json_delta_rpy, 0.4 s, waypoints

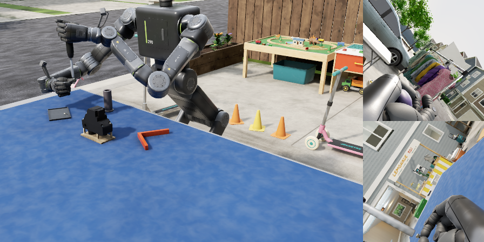R 475 -115 942, -56 80 19, 82 57 0, 0, tips 17 40 106, 19 53 107, 7 44 69, -10 41 61, -21 40 56. L 492 -185 1176, 25 -96 10, -96 -26 -13, 0, tips 35 -63 103, 20 -36 69, 6 -35 69, -9 -31 64, -22 -32 59. Base. Camera 1397 1328 1423, -69 -62 -38, -66 75 0

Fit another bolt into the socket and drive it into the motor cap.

{"right": {"position": {"x": -0.1, "y": 0.1, "z": 0.0}, "thumb": {"thumb_x": -0.1, "thumb_y": 1.0, "thumb_z": -1.0}, "index": {"index_x": -0.1, "index_y": -0.8, "index_z": -0.8}, "middle": {"middle_x": 0.0, "middle_y": 0.1, "middle_z": 0.2}, "ring": {"ring_x": 0.0, "ring_y": 0.0, "ring_z": -0.1}, "little": {"little_x": 0.2, "little_y": 0.0, "little_z": 0.2}}, "left": {"position": {"x": -0.1, "y": -0.1, "z": 0.4}, "rotation": {"roll": 0.4, "pitch": 0.1, "yaw": 0.0}, "thumb": {"thumb_x": -0.7, "thumb_y": -2.3, "thumb_z": -0.7}, "index": {"index_x": 2.0, "index_y": -10.0, "index_z": -13.0}, "middle": {"middle_x": -0.3, "middle_y": -9.0, "middle_z": -9.0}, "ring": {"ring_x": -0.7, "ring_y": -9.9, "ring_z": -10.0}, "little": {"little_x": 0.4, "little_y": -7.0, "little_z": -9.1}}, "base": {"forward": 0.0, "left": 0.1, "turn_left": 0.0}}
